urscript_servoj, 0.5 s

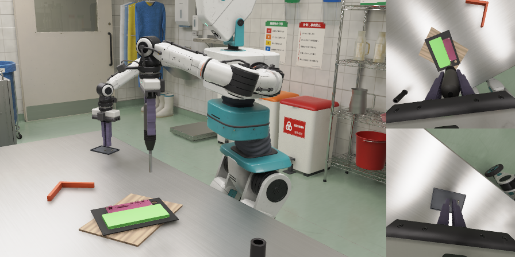R joints 97 55 -124 77 101 -63 156, 505 -419 795, 0 0 -100, -68 74 0, 8. L joints 101 47 -82 92 98 -105 40, 482 253 1041, 0 0 -100, -14 -99 0, 38. Torso joints 349. Base. Camera 830 1484 1400, -36 -89 -27, -93 37 1
servoj([1.6926, 0.9558, -2.1697, 1.3437, 1.7689, -1.1059, 2.7183]) # right
rq_move(239) # right
servoj([1.7558, 0.8126, -1.4280, 1.6142, 1.7152, -1.8394, 0.6926]) # left
rq_move(179) # left
set_torso([0.349])
set_base([0.000, 0.000, 0.0000])

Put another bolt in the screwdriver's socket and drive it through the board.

servoj([1.6387, 0.9330, -2.1615, 1.3007, 1.7724, -1.0701, 2.6956]) # right
rq_move(219) # right
servoj([1.7581, 0.8122, -1.4265, 1.6141, 1.7168, -1.8419, 0.6935]) # left
rq_move(199) # left
set_base([0.000, 0.000, 0.0001])
